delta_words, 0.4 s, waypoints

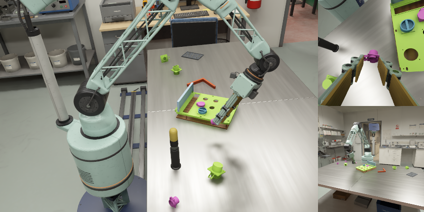R 222 827 1053, -54 84 -4, 56 39 73, 43. Base. Camera 1708, -5 57 82, 100 9 0

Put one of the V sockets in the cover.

R right 19 up 16 away 71 tipnear 17 cw 17 tipright 8 close 9 B500500500
